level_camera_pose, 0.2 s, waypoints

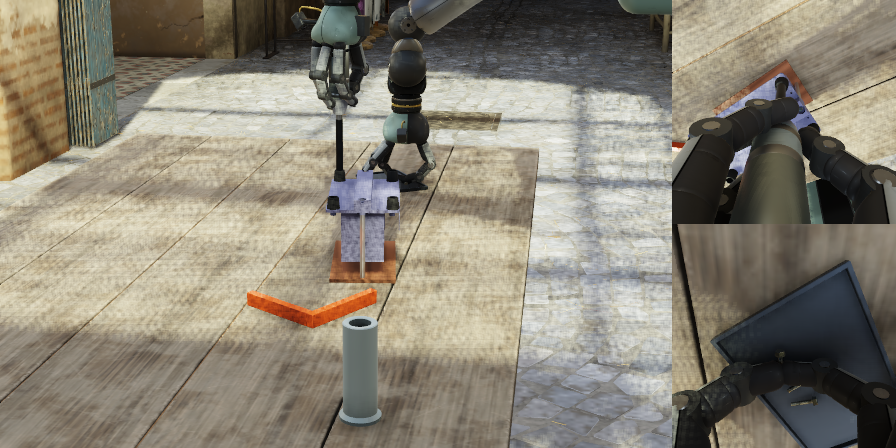R 134 561 2127, 0 100 0, -100 -1 8, 0, tips 0 -8 129, 23 91 138, 0 4 131, -23 91 138. L 6 316 1746, -1 100 -1, 66 1 75, 24, tips 0 17 144, 23 0 145, 0 -25 146, -23 3 143. Camera 568, 0 29 96, 100 1 0
R534640782500600500400499508000t500500500i500500500m500500500r500500500 L501579686499600499566501575024t500500500i500500500m500500500r500500500

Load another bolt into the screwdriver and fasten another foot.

R534640782500600500400500509000t500503498i500498501m500495497r500498500 L501581686499600498566502575009t500481491i500499500m500524491r500499500
